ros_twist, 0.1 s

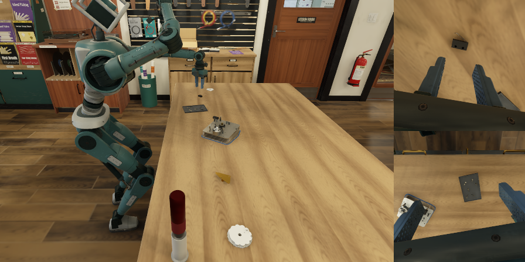R 350 35 388, 0 0 -100, 0 100 0, 110. L 590 255 85, 0 0 -100, 52 -85 0, 42. Base. Camera 203 -1239 605, 21 84 -50, 97 -24 1

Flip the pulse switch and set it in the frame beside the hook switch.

right_twist: {linear: {x: 0.000, y: 0.000, z: 0.000}, angular: {x: 0.00, y: 0.00, z: 0.00}}
right_gripper: {position: 0.110}
left_twist: {linear: {x: 0.002, y: 0.005, z: -0.061}, angular: {x: 0.00, y: 0.00, z: 0.00}}
left_gripper: {position: 0.042}
cmd_vel: {linear: {x: 0.000, y: 0.000}, angular: {z: 0.00}}
